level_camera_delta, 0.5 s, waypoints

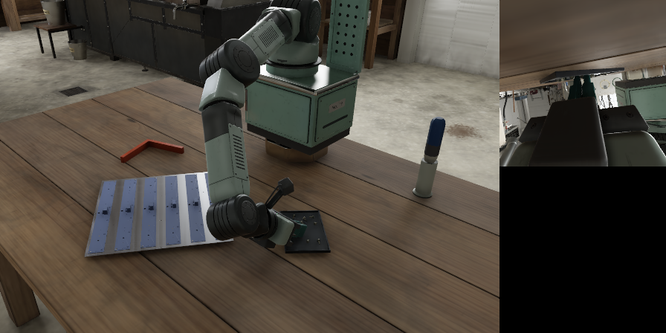R 106 588 782, 61 54 58, -69 0 72, 6. Camera 609, 0 48 88, 100 0 0

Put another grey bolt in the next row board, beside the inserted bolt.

R478460519494500507494
